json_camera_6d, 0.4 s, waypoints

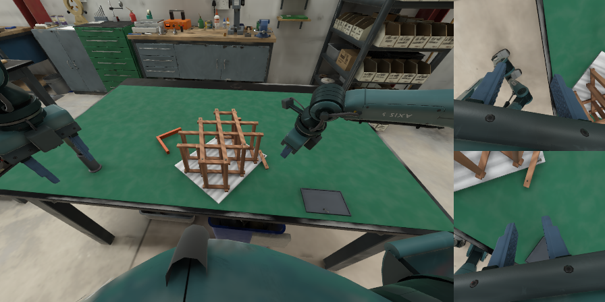R 198 -3 535, -6 47 88, 73 -59 36, 34. L -346 33 370, -1 70 71, 51 -61 61, 62. Base. Head -9 45. Camera 557, 0 -71 -71
{"right": {"position": [0.198, -0.003, 0.535], "rotation": [-0.686, -0.660, 0.307, 0.725, -0.586, 0.362], "gripper": 0.034}, "left": {"position": [-0.346, 0.033, 0.370], "rotation": [-0.860, -0.366, 0.355, 0.510, -0.609, 0.607], "gripper": 0.062}, "base": [0.000, 0.000, 0.000], "head": [-0.165, 0.784]}

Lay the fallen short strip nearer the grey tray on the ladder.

{"right": {"position": [0.184, 0.014, 0.586], "rotation": [-0.318, -0.906, 0.281, 0.944, -0.273, 0.188], "gripper": 0.034}, "left": {"position": [-0.346, 0.033, 0.370], "rotation": [-0.860, -0.366, 0.355, 0.510, -0.609, 0.608], "gripper": 0.062}, "base": [0.000, 0.000, 0.000], "head": [-0.165, 0.784]}
